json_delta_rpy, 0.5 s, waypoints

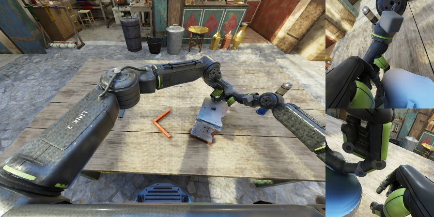R 538 -316 83, 13 43 -90, 96 19 23, 9, tips 15 30 124, 15 64 126, 7 43 75, -10 41 66, -22 39 60. L 491 -270 156, 1 -5 -100, -34 94 -5, 0, tips 18 -38 106, 20 -49 107, 7 -44 66, -10 -42 59, -22 -41 53. Base. Head 0 50. Camera 99 -3 564, 64 0 -77, 0 -100 0

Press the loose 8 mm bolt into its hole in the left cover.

{"right": {"position": {"x": 0.1, "y": -0.1, "z": -0.1}, "thumb": {"thumb_x": -0.2, "thumb_y": -0.2, "thumb_z": 0.0}, "index": {"index_x": -0.5, "index_y": 0.2, "index_z": -0.2}, "middle": {"middle_x": -0.1, "middle_y": 0.0, "middle_z": 0.1}, "ring": {"ring_x": 0.0, "ring_y": 0.0, "ring_z": 0.1}, "little": {"little_x": 0.3, "little_y": 0.1, "little_z": -0.1}}, "left": {"position": {"x": 0.1, "y": -0.5, "z": -0.2}, "rotation": {"roll": 0.0, "pitch": 0.1, "yaw": 0.0}, "grip": 0.08, "thumb": {"thumb_x": -0.4, "thumb_y": 7.1, "thumb_z": -0.2}, "index": {"index_x": -1.8, "index_y": -14.4, "index_z": 0.7}, "middle": {"middle_x": 0.0, "middle_y": 1.5, "middle_z": 5.5}, "ring": {"ring_x": 0.0, "ring_y": 1.2, "ring_z": 4.8}, "little": {"little_x": 0.9, "little_y": 2.0, "little_z": 4.6}}}
